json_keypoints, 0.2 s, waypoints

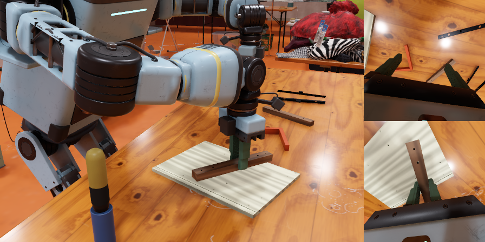R 499 -118 84, 0 0 -100, 78 -63 0, 22. L 408 309 158, 0 1 -100, 0 100 1, 110. Base. Camera 681 -824 471, -39 84 -37, 91 41 -2
{"right": {"points": [499.6, -117.2, 203.5, 482.9, -104.1, 83.5, 515.8, -130.9, 83.5]}, "left": {"points": [408.4, 308.6, 277.7, 408.3, 374.4, 158.1, 407.9, 244.4, 157.2]}, "base": [0.0, 0.0, 0.000]}

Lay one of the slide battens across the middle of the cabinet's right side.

{"right": {"points": [494.3, -70.1, 201.5, 485.6, -65.0, 81.5, 503.5, -74.0, 81.5]}, "left": {"points": [408.4, 308.6, 277.6, 408.3, 374.4, 158.0, 407.8, 244.4, 157.2]}}
